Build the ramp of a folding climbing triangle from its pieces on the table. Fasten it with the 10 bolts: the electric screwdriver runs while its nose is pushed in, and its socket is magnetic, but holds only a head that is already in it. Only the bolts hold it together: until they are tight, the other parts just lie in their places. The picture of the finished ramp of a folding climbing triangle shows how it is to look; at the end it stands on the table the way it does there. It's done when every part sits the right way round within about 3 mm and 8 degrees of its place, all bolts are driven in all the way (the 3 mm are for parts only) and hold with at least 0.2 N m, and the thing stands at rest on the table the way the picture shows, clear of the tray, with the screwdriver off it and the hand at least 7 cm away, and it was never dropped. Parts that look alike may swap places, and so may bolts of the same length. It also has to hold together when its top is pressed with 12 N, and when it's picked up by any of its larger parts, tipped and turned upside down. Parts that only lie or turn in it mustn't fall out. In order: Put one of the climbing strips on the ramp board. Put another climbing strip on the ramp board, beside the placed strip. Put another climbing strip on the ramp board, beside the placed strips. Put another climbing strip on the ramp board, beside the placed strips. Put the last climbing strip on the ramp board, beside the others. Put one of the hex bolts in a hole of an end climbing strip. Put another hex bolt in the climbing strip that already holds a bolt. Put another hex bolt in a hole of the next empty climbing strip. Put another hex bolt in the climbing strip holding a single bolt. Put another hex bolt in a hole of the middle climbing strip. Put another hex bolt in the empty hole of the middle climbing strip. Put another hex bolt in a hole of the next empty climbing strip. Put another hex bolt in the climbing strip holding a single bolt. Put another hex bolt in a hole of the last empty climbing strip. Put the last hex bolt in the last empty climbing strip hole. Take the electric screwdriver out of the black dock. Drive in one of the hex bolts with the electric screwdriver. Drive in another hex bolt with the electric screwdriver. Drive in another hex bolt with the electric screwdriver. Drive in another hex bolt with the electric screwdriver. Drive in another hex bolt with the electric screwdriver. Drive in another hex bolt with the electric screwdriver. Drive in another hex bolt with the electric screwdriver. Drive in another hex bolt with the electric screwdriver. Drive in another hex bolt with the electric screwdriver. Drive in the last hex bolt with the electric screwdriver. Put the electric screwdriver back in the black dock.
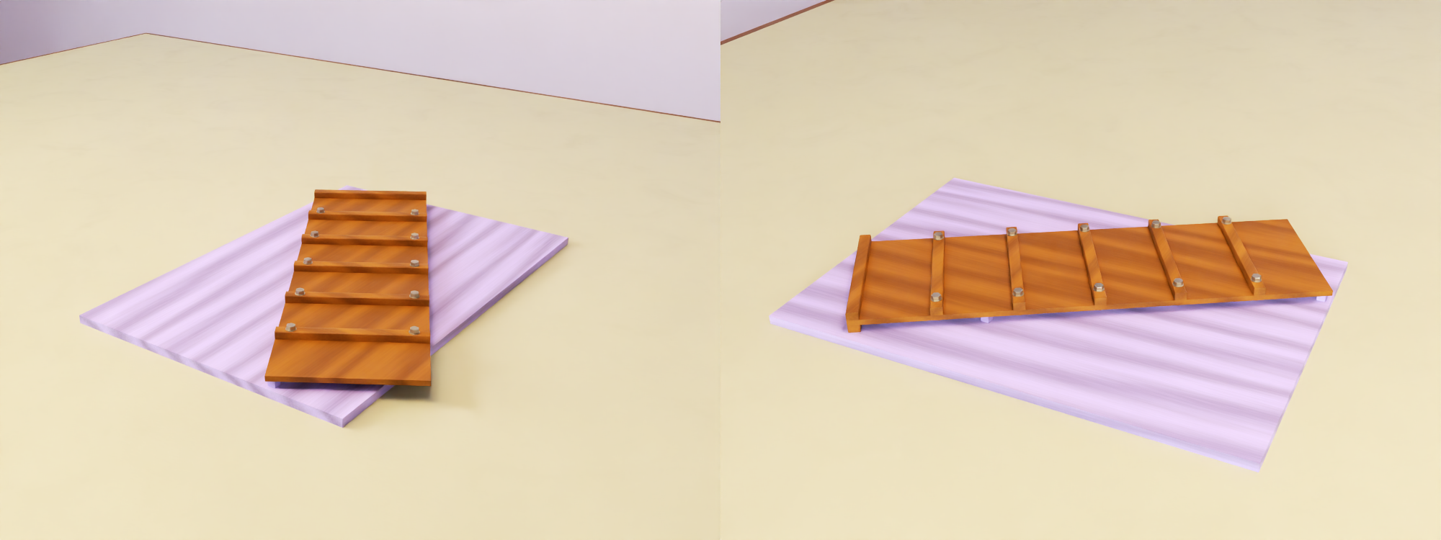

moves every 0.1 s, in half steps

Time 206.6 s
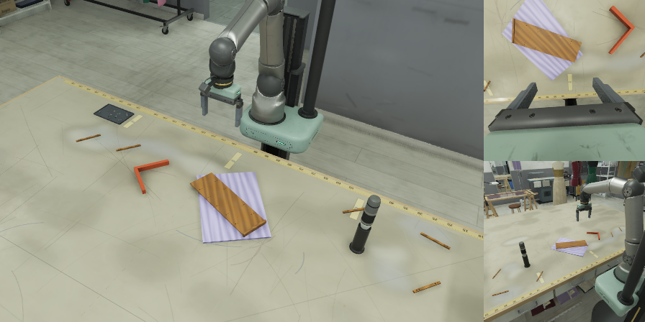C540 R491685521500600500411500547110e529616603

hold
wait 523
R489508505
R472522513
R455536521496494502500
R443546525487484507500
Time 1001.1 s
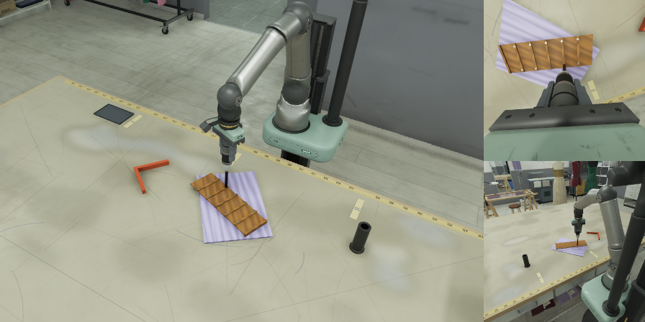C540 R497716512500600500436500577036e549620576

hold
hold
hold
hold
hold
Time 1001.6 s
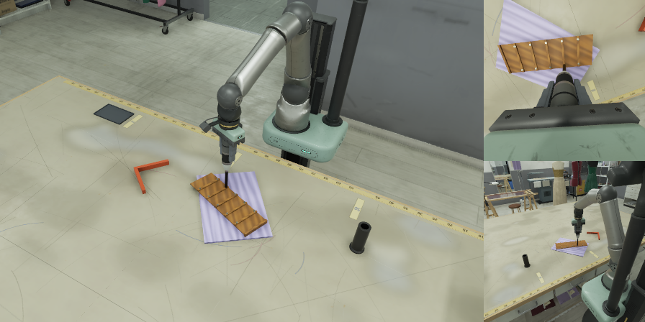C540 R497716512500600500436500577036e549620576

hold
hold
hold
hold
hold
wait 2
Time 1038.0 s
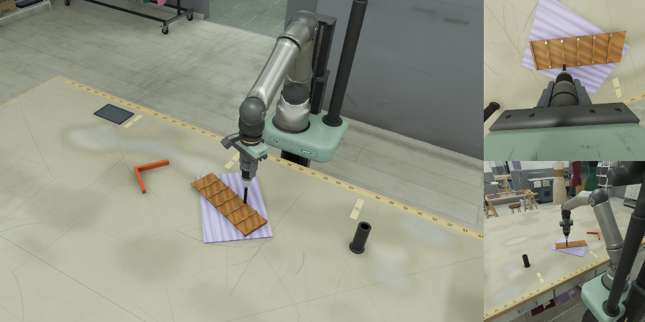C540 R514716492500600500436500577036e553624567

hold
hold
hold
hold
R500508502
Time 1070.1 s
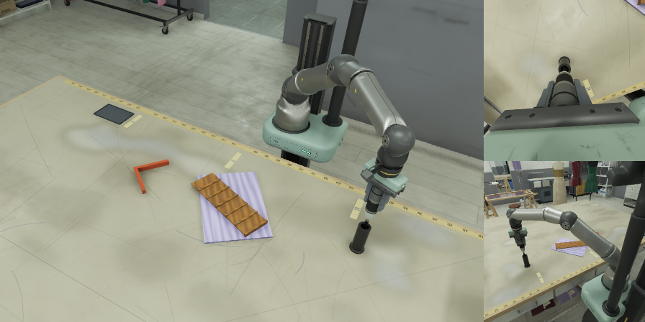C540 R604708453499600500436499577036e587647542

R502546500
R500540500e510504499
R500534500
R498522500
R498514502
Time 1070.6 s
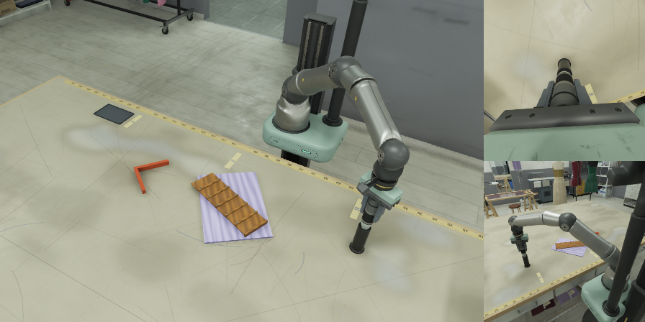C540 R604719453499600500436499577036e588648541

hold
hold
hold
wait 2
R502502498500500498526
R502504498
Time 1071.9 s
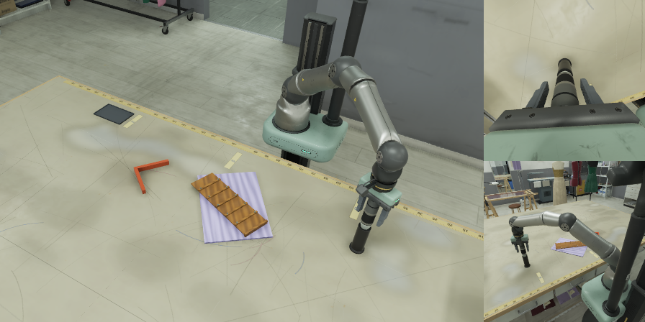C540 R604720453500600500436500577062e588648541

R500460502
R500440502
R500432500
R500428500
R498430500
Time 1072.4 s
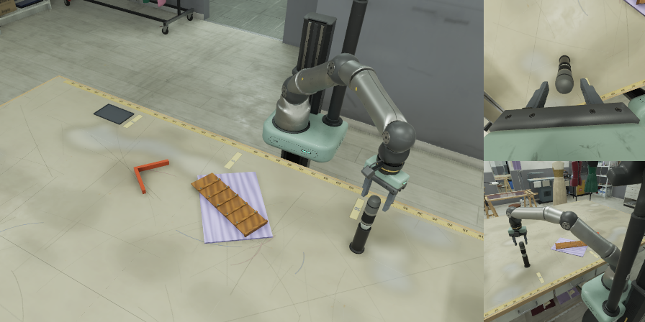C540 R604702453500600500436500577062e587647542

R498438500
R498452498
R500472498
R500490498
hold
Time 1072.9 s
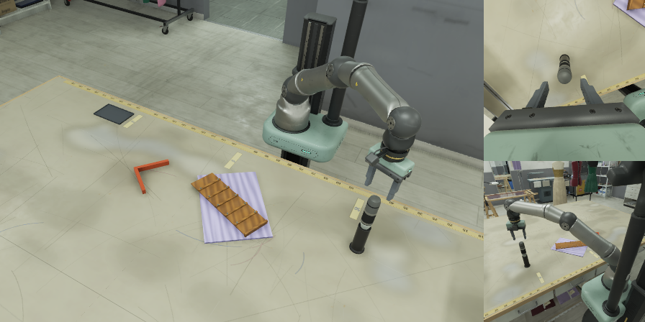C540 R604693453500600500436500577062e586648541

hold
hold
hold
hold
hold
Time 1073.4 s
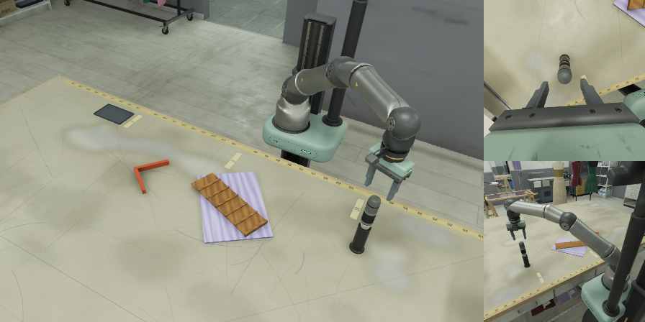C540 R604693453500600500436500577062e586648540

hold
hold
hold
hold
hold
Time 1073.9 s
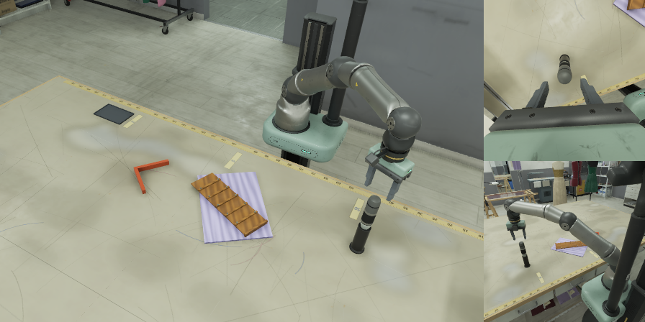C540 R604693453500600500436500577062e586648540

done
